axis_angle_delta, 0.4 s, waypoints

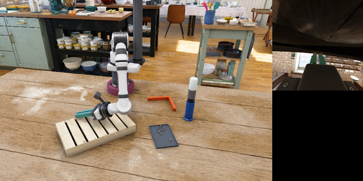R 387 -87 817, -6 -94 -35, 100 -6 -2, 6. Camera 1113 360 1376, -86 -20 -47, -23 97 0

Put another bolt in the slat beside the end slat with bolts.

position: 0.0 -0.1 -0.4; rotation: 0.48 0.05 0.88 0.1; gripper: 0.0
